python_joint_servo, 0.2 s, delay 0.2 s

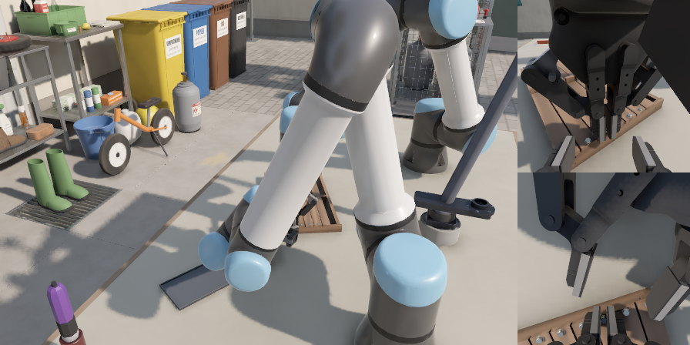R joints 49 29 100 130 90 -47, 359 134 811, 1 1 -100, 99 11 1, 6. L joints -19 16 141 101 36 29, 371 179 811, -19 -92 -34, -98 20 0, 54. Camera 72 1046 1454, 34 -82 -47, -93 -38 -2
right.servo_j([0.860, 0.504, 1.745, 2.268, 1.568, -0.817])
right.gripper.move(0.006)
left.servo_j([-0.334, 0.274, 2.453, 1.768, 0.631, 0.514])
left.gripper.move(0.054)

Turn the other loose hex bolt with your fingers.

right.servo_j([0.856, 0.531, 1.764, 2.302, 1.565, -0.821])
right.gripper.move(0.000)
left.servo_j([-0.334, 0.275, 2.453, 1.769, 0.631, 0.514])
